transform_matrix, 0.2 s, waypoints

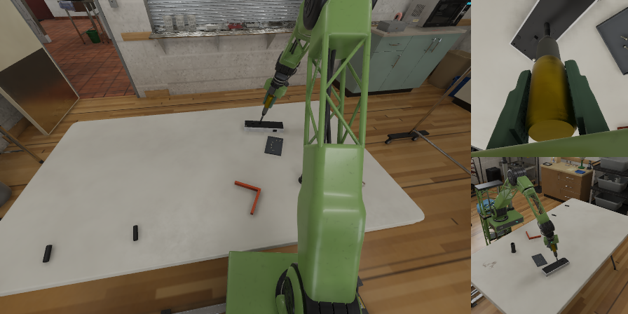R 930 46 186, 5 25 -97, -60 -77 -24, 34. Base. Head 2 48. Camera 19 197 747, 67 2 -74, 3 -100 0
matrix: 0.801 -0.596 0.053 0.930 -0.588 -0.767 0.255 0.046 -0.111 -0.235 -0.966 0.186; gripper: 0.034
base: 0.000 0.000 0.000
head: 0.034 0.836

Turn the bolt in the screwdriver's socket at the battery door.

matrix: 0.801 -0.597 0.052 0.931 -0.589 -0.768 0.252 0.046 -0.110 -0.232 -0.966 0.187; gripper: 0.000
